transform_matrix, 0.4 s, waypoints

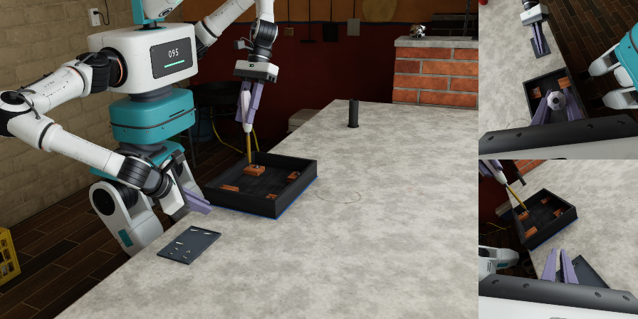R 407 -267 68, 17 74 -65, 72 -54 -43, 10. L 395 -14 233, -8 -43 -90, -98 21 -1, 28. Base. Camera 1050 -1151 637, -48 80 -38, 87 49 -5
right matrix: 0.673 0.721 0.168 0.407 0.397 -0.543 0.740 -0.267 0.624 -0.431 -0.652 0.068; gripper: 0.010
left matrix: -0.195 -0.977 -0.083 0.395 -0.879 0.212 -0.427 -0.014 0.434 -0.010 -0.901 0.233; gripper: 0.028
base: 0.000 0.000 0.000

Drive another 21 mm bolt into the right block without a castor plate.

right matrix: 0.908 0.403 0.112 0.397 0.311 -0.829 0.465 -0.305 0.280 -0.387 -0.878 0.061
left matrix: -0.195 -0.977 -0.088 0.379 -0.881 0.214 -0.421 0.064 0.430 -0.005 -0.903 0.224; gripper: 0.000
